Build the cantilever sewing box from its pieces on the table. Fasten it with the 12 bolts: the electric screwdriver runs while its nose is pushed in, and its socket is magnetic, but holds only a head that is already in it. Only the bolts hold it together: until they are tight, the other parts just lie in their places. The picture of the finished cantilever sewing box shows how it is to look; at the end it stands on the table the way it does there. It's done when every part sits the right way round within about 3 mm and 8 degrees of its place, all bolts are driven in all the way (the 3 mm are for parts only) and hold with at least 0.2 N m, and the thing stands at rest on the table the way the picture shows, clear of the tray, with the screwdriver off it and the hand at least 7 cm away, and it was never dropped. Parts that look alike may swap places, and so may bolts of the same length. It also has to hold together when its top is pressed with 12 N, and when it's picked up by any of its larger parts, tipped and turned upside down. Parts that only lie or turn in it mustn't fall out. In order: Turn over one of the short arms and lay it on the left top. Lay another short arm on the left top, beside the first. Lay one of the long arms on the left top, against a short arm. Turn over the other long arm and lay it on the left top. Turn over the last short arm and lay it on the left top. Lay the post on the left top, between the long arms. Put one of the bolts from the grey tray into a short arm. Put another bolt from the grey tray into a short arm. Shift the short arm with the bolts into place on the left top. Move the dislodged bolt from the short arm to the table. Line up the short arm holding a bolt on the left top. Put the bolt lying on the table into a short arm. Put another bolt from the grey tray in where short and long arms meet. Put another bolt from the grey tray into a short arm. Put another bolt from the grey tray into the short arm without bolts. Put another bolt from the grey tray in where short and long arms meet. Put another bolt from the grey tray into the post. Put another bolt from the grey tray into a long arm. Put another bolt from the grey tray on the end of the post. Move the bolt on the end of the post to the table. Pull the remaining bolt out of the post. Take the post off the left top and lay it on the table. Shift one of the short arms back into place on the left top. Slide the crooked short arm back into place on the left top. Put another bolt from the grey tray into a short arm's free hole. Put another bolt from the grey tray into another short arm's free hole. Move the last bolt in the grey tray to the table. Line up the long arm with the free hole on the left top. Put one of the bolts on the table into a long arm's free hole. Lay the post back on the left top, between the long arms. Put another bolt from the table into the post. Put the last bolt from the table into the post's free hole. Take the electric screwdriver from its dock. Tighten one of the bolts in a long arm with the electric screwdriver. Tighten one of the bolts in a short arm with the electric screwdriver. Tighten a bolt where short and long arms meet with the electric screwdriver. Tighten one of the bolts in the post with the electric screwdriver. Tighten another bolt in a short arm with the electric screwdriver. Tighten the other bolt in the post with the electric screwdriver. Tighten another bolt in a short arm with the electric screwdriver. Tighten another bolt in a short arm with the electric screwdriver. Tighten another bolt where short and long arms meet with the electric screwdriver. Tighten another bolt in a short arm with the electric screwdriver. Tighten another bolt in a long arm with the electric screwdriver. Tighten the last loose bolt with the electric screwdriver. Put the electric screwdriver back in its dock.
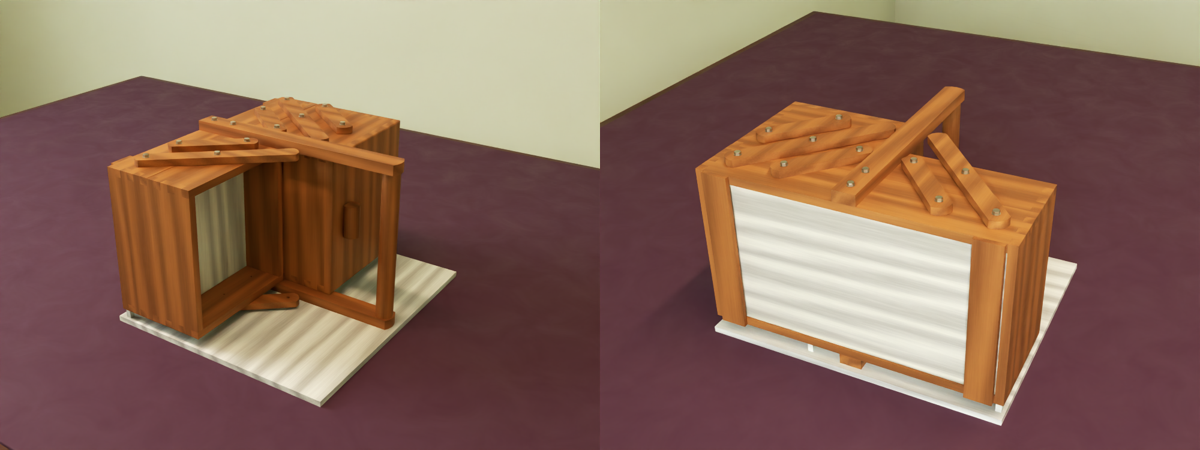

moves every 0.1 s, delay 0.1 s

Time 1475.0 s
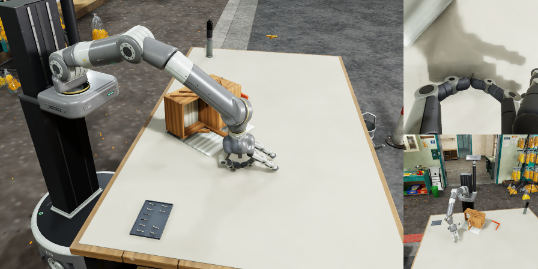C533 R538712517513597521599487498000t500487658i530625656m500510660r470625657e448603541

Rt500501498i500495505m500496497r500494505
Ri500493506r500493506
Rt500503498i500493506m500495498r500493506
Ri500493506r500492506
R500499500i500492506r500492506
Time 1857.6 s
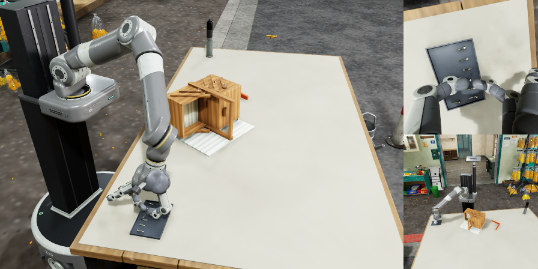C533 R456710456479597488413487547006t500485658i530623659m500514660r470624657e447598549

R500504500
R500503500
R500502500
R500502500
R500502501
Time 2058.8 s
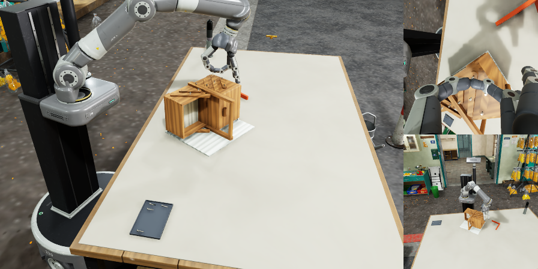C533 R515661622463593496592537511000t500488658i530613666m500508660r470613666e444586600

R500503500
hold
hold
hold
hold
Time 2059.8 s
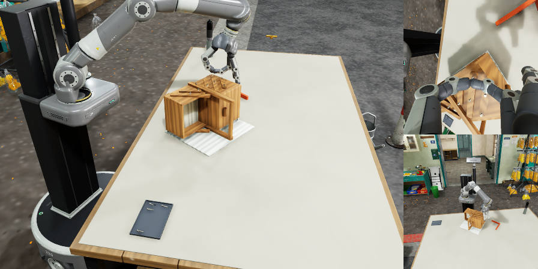C533 R515662622463593496592537511000t500488658i530613666m500508660r470613666e444586601

hold
hold
hold
hold
hold
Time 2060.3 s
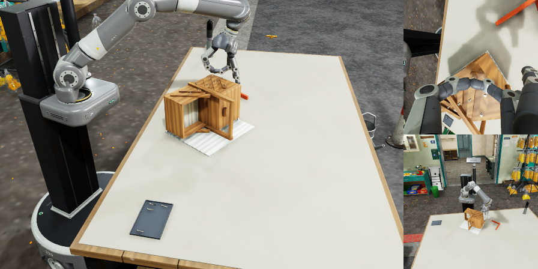C533 R515662622463593496592537511000t500488658i530613666m500508660r470613666e444586601

hold
hold
hold
hold
hold
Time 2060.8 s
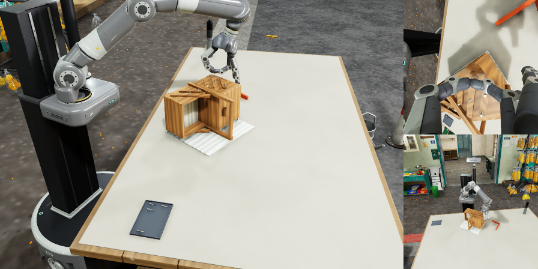C533 R515662622463593496592537511000t500488658i530613666m500508660r470613666e444586601

hold
hold
hold
hold
hold
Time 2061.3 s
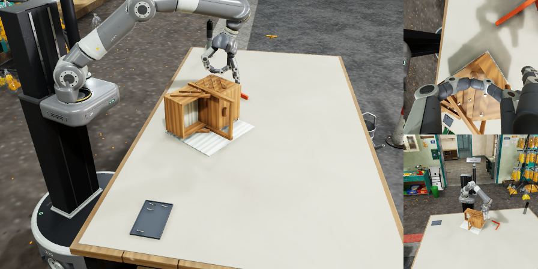C533 R515662622463593496592537511000t500488658i530613666m500508660r470613666e444586601

hold
hold
hold
hold
hold
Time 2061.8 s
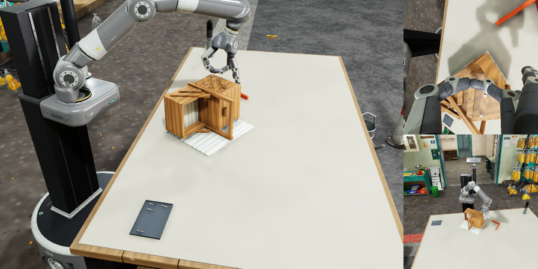C533 R515662622463593496592537511000t500488658i530613666m500508660r470613666e444586601

hold
hold
hold
hold
hold
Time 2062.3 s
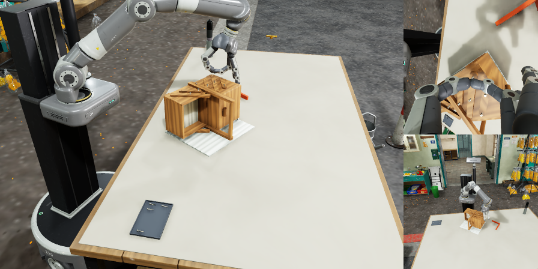C533 R515662622463593496592537511000t500488658i530613666m500508660r470613666e444586601

hold
hold
hold
hold
hold
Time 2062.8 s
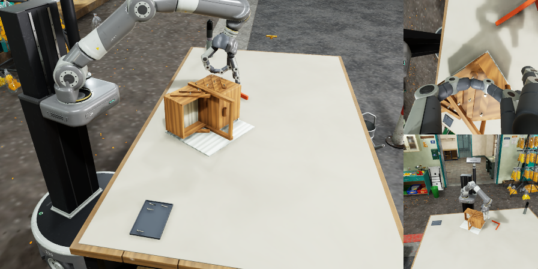C533 R515662622463593496592537511000t500488658i530613666m500508660r470613666e444586601

R500501500
R500502500
R500503500e498504500
R499503500
hold
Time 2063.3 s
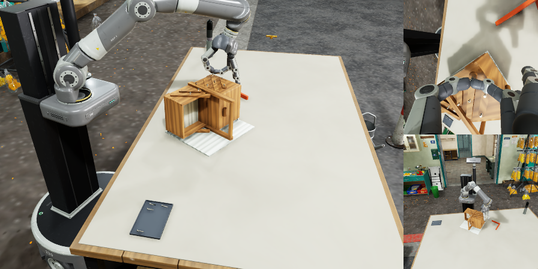C533 R515663622463593496592537511000t500488658i530613666m500508660r470613666e444587601

R500499500
hold
hold
hold
hold
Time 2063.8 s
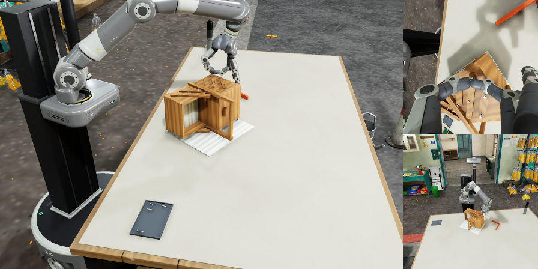C533 R515664622463593496592537511000t500488658i530613666m500508660r470613666e444587601

hold
hold
hold
hold
hold
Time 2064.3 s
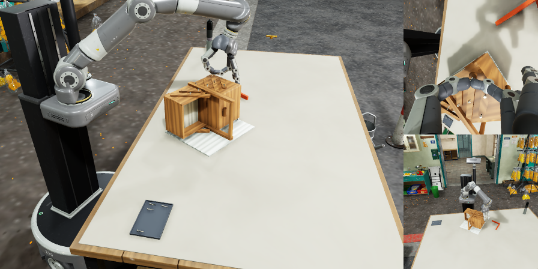C533 R515664622463593496592537511000t500488658i530613666m500508660r470613666e444587601

hold
hold
hold
hold
hold
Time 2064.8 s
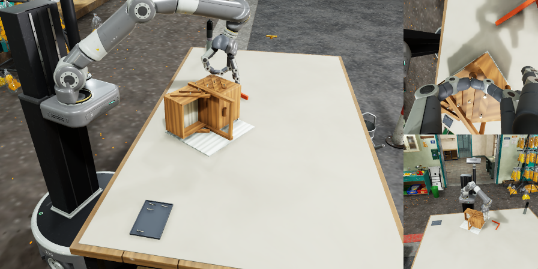C533 R515664622463593496592537511000t500488658i530613666m500508660r470613666e444587601

hold
hold
Rt500501500m500499500
Rt500499500m500501500
Rt500498500m500502500
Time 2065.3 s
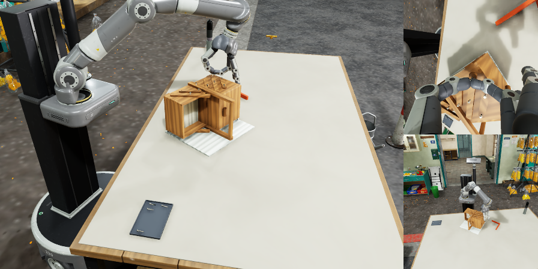C533 R515664622463593496592537511000t500488658i530613666m500508660r470613666e444587601

Rt500497500m500503500
Ri500503498m500503500r500503498
Ri500507495m500503500r500507495
Ri500509493r500509493
Ri500508494r500507494
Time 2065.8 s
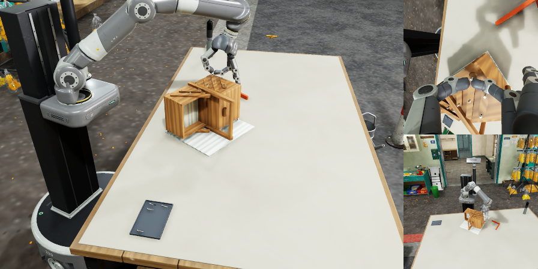C533 R515664622463593496592537511003t500486658i530616664m500511660r470616664e444587601

Ri500505495r500504496
Ri500503497r500504497
Ri500502498r500505496
Ri500505496
Rr500502498
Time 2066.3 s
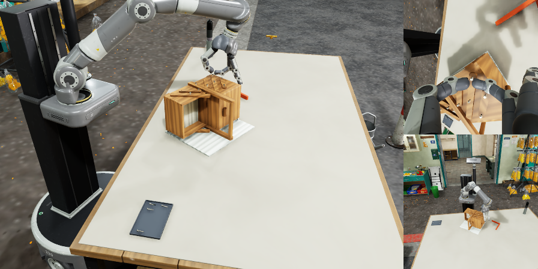C533 R515664622463593496592537511004t500486658i530620661m500513660r470623658e444587601

hold
Ri500501499
hold
hold
Rr500503497
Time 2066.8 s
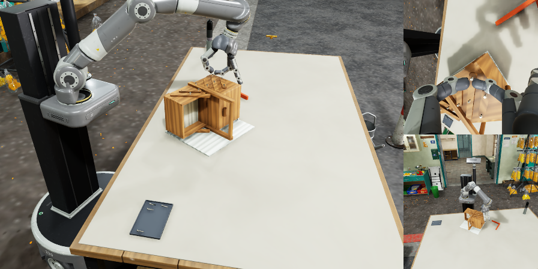C533 R515664622463593496592537511004t500486658i530625657m500513660r470623659e444587601

hold
hold
hold
hold
hold
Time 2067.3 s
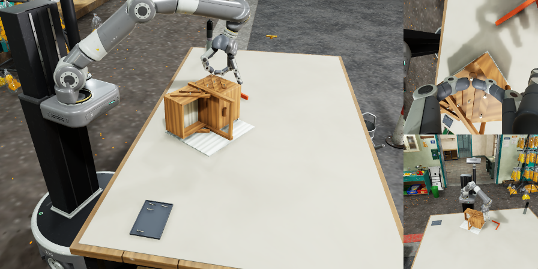C533 R515664622463593496592537511004t500486658i530625657m500513660r470622659e444587601

hold
hold
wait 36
Rt500498500m500502500
R500499500
R501497500m500501500
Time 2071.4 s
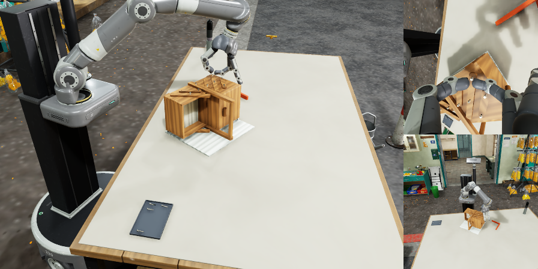C533 R515664622463593496592537511005t500485658i530625657m500513660r470622659e444587601

R501495500
R501494500
R501492500
R500491499
R499494500
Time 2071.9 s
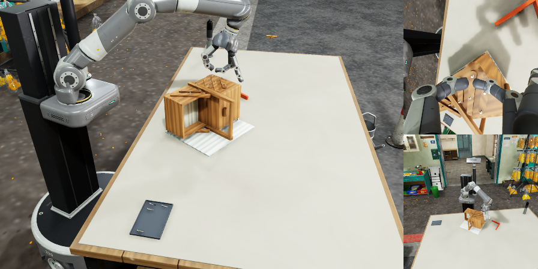C533 R516660622463593496592537511007t500484658i530625657m500514660r470622659e444588601

R500498500
hold
hold
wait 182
R500499500
hold
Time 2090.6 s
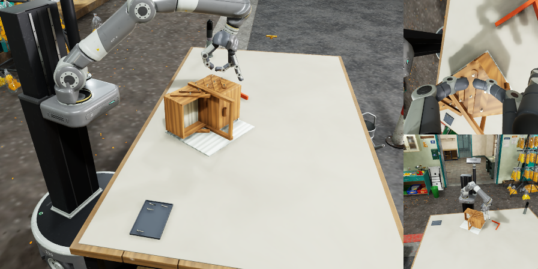C533 R516659622463593496592537511007t500484658i530625657m500514660r470622659e444588601

R499497500
R500493500
R500488499500500499500
R499482496500501499500
R496478490500503499500t500501500
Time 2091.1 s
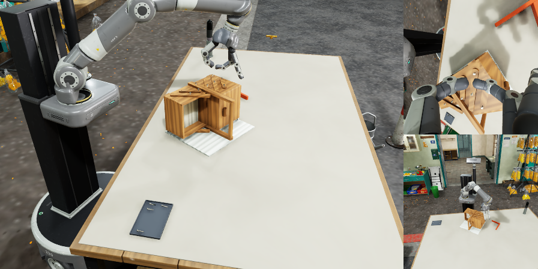C533 R516656622464593496593536511007t500484658i530625657m500514660r470622659e444587601

R493481481500505498500
R489486471500508498500
R487492462501510497500
R487497456500512496500
R485501454500513495500
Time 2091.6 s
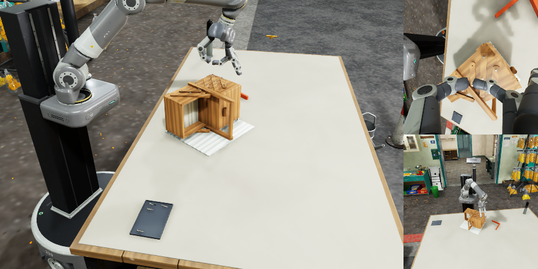C533 R511648609468595501595532499006t500484658i530625657m500514660r470622659e435577595

R483503453500513495500
R483502452499513495500
R483502451498513495500
R483504453498513496500
R483506453499513496500
